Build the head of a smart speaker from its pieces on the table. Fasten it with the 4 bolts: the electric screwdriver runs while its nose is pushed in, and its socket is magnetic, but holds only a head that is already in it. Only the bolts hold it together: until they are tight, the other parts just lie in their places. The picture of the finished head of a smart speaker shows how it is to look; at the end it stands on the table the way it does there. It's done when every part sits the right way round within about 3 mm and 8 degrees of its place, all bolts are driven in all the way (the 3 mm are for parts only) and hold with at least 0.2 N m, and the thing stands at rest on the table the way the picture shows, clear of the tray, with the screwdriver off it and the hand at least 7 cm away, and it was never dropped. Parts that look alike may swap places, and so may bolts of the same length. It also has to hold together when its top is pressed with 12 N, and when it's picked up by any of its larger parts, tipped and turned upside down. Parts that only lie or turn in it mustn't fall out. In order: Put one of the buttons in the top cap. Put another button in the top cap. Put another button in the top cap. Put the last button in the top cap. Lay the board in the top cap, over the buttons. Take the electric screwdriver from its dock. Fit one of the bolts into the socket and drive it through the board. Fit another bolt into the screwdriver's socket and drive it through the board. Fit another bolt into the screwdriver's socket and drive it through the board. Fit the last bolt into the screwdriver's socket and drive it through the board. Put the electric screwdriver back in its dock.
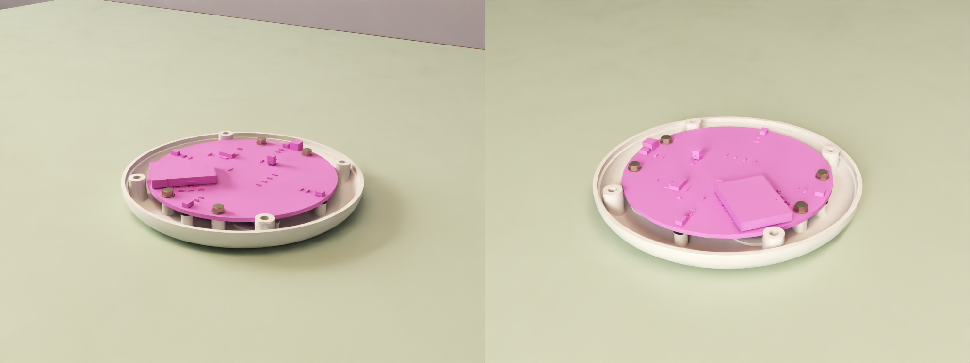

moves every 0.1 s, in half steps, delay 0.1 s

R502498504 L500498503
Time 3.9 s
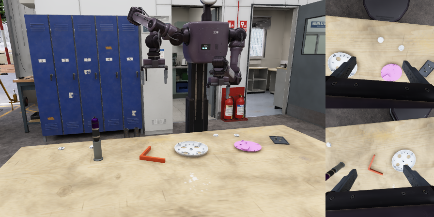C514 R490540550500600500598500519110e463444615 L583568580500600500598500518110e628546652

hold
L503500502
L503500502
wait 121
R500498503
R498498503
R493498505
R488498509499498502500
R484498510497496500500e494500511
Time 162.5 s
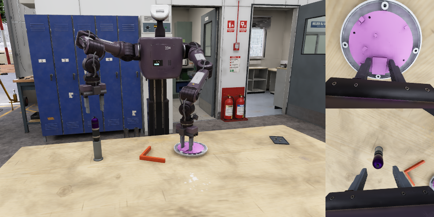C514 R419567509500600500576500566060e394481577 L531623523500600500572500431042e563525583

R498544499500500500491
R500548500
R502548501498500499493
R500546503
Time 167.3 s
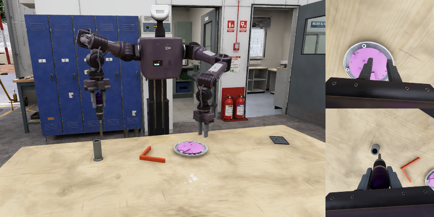C514 R427561510500600500576500565034e395479577 L556608531500600500553500415028e591516589

R610504522e548484469 L604492533500528500496
R610502522e556480468 L603490530500528500500
R608498524 L605490529500528500496
R607498526 L605490532500526500500
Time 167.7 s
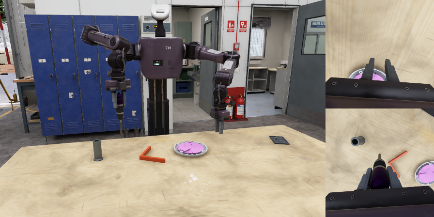C514 R454562515500600500576500565034e407474570 L582606538500600500532500405020e608511602

R607500523e566498468 L602488532500526500496
R606502520 L598488531500528500500
R606502517e581492472 L598490531500528500496
R602500516e587484477 L596490530500528500500
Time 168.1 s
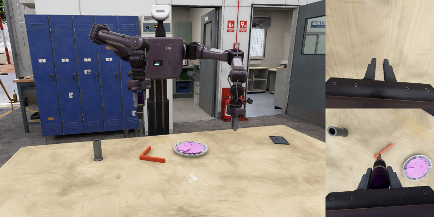C514 R475563519500600500576500565034e417474565 L601604544500600500514500401012e615508610

R597498515 L599490529500528500497
R588500518 L601490531500526500500
R567502515 L595496529498524499500
R538502507 L580508527500522497500
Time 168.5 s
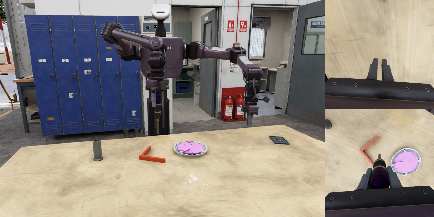C514 R498564522499600500576500566034e437473560 L626603550499600500491500400009e621505619

R515502504 L554518522501516498500
R506500502 L521522509
R502500501 L500518503498502499503
L498508503498500499503
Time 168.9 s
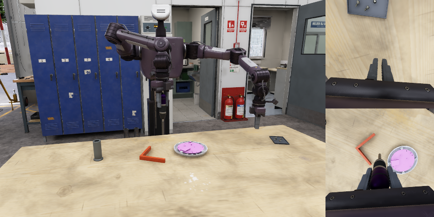C514 R500565522500600500576500565034e439474560 L634607553499600501484500401009e621506619

L500500503500500500503
L499496502500500500503
R498496503 L496496502500500500503
L496496502500500500496
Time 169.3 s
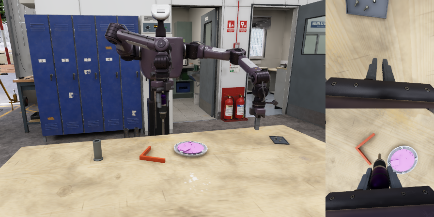C514 R501565522500600500576500565034e439474560 L634608553499600500484500401012e621507619

hold
L498498503
L498498503498500499504
hold
hold
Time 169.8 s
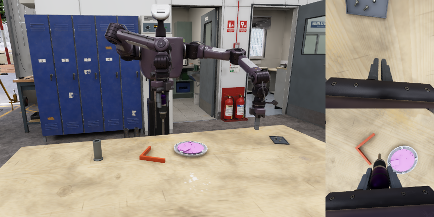C514 R500565522500600500576500566034e439474560 L634608553500600500484500401006e621507619

hold
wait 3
B500502500
B500510500
B500522500
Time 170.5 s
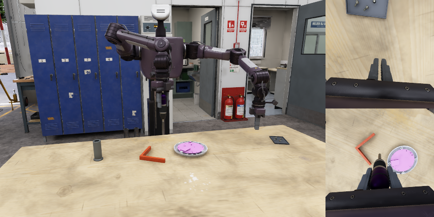C514 R501565522500600500576500565034e439474560 L634608553500600500484500401006e622507620

B500534500
B500542500
B499548500
B499549501
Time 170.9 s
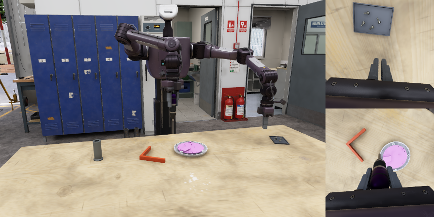C514 R516565525500600500576500566034e453474562 L650608556500600500484500401006e635507622

B500545500
B500537500
L490494500501500498500 B500527500
B500516500
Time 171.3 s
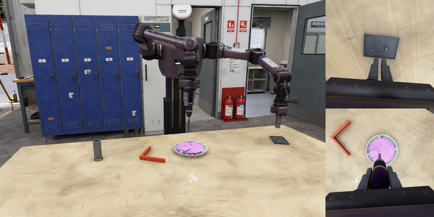C514 R536565529499600500575501566034e472474566 L669608560499600500484500401006e654507626

hold
hold
hold
hold
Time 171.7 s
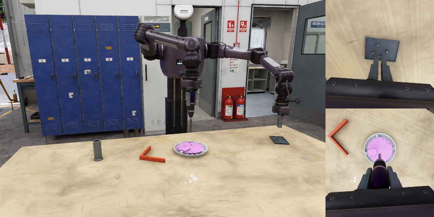C514 R536565529500600500576500565034e475474567 L670608560500600500484500401006e658506627

hold
hold
hold
hold
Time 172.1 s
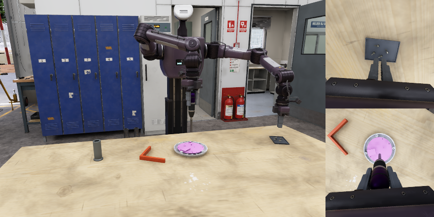C514 R538565529500600500575500566034e476474567 L671608560500600500484500401006e658507627

hold
hold
hold
hold
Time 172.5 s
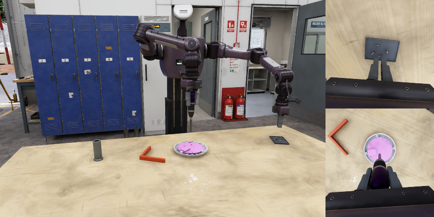C514 R537565529500600500576500566034e476474567 L670608560500600500484500401006e658507627

hold
hold
hold
hold
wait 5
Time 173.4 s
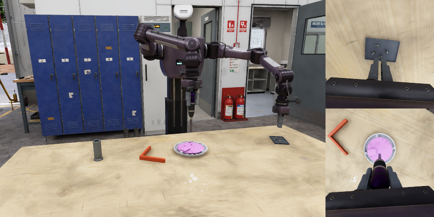C514 R537565529500600500576500566034e476474567 L670608560500600500484500401006e658507627

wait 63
L496500505500504500500
L495502509500514500500
L494508518500532500500
L490516525500554500500
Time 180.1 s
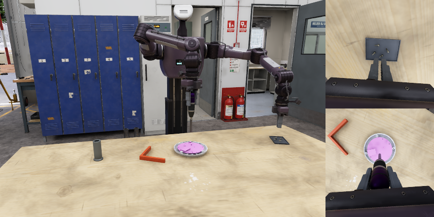C514 R537565529500600500576500566034e476474567 L670609562500600501472501404006e658507628

L488526531500568500500
L488536531500572500500
L489540524498558499500
L494536513498530499500
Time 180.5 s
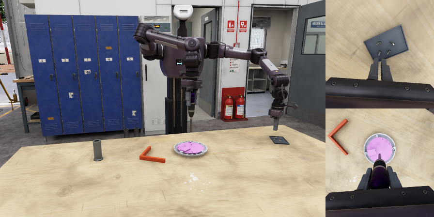C514 R537565529500600500576500566034e476474567 L668616567500600501433500426006e659507630

L498524506500510500500
hold
L498500503
hold
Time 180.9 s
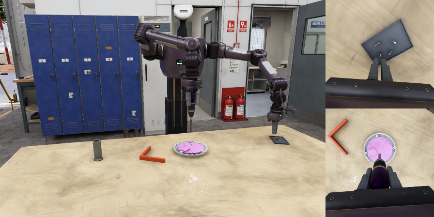C514 R537565529500600500576500566034e476474567 L668620568500600501426500432006e659509630

hold
hold
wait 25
L497502500
L497512500
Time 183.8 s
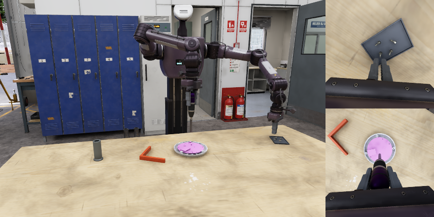C514 R537565529500600500576500566034e476474567 L668621568500600500427500432006e659509629

L499520502500502500500
L499520502
L499516502
L500510500
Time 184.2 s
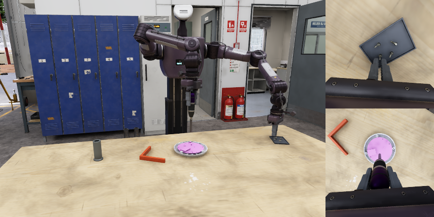C514 R537565529500600500576500566034e476474567 L668625568500600501426500433006e657512627

L500504497
L501504498
L500506500
L496506502
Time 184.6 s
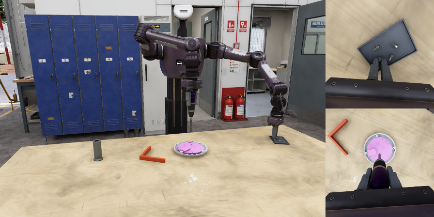C514 R537565529500600500576500566034e476474567 L668627567500600501426500433006e657512626

L496504505
L496502505
hold
L496502505500500500494
